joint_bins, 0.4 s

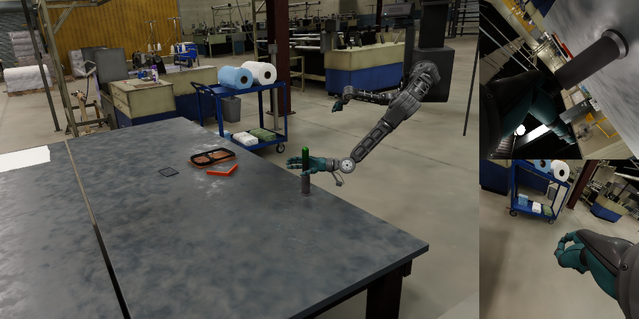R joints 4 36 -10 111 -5 -95 88, 505 -430 82, 19 -3 -98, 31 -95 9, 0, tips 33 78 95, 29 110 121, 5 40 64, -10 38 59. L joints 61 71 -111 51 -97 -49 115, 589 744 136, 76 65 0, -65 76 0, 96, tips 15 12 123, 21 -101 126, 4 -106 125, -12 -107 122. Torso joints 340. Base. Camera 311 2198 772, 32 -87 -36, -94 -32 -8

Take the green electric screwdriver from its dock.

128 128 128 128 128 128 128 0 128 128 128 128 128 128 128 128 128 128 128 128 128 127 128 126 127 128 129 255 129 127 128 128 131 129 128 129 128 128 128 128 128 128 128 128
